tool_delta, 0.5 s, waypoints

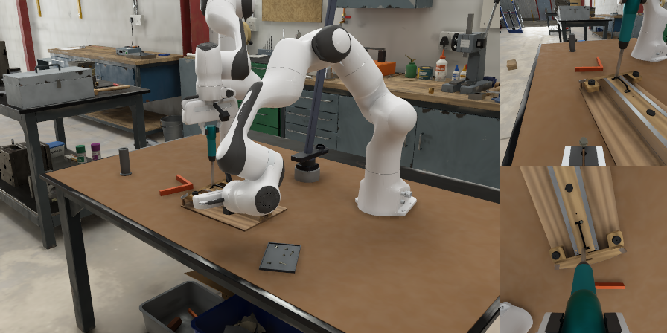R -139 427 1623, 0 100 0, -83 0 -55, 35. L -100 550 1342, -48 29 83, 86 0 50, 2. Camera 686, 0 33 95, 100 1 0

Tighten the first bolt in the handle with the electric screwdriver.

R505500476500500500466 L500500500500500500498
